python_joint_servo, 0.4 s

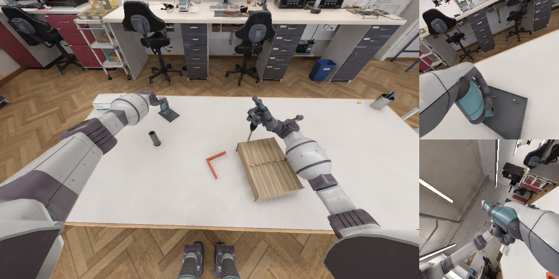R joints 26 34 -18 88 146 -76 0, 552 -161 319, -60 74 29, 80 58 17, 0, tips 86 116 98, 31 48 92, 7 38 76. L joints 68 28 -65 37 67 -35 16, 929 342 15, 0 -18 -98, -99 -10 2, 2, tips 24 -43 133, 27 -75 136, 8 -55 93. Torso joints 552. Base. Camera 124 1 763, 59 1 -81, 2 -100 0
right.servo_j([0.451, 0.594, -0.321, 1.528, 2.545, -1.330, 0.003])
right.gripper.move(0.000)
right.move_thumb(0.086, 0.116, 0.098)
right.move_index(0.031, 0.048, 0.092)
right.move_middle(0.007, 0.038, 0.076)
left.servo_j([1.184, 0.490, -1.136, 0.653, 1.165, -0.611, 0.273])
left.gripper.move(0.002)
left.move_thumb(0.024, -0.043, 0.133)
left.move_index(0.027, -0.075, 0.136)
left.move_middle(0.008, -0.055, 0.093)
torso.move(0.552)
base.move(0.000, 0.000, 0.000)

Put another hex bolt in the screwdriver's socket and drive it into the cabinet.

right.servo_j([0.448, 0.581, -0.306, 1.525, 2.527, -1.341, 0.008])
right.move_thumb(0.083, 0.118, 0.099)
right.move_index(0.032, 0.048, 0.088)
right.move_middle(0.008, 0.041, 0.073)
left.servo_j([1.184, 0.490, -1.136, 0.654, 1.165, -0.611, 0.274])
left.gripper.move(0.001)
left.move_thumb(0.024, -0.042, 0.133)
left.move_index(0.027, -0.074, 0.135)
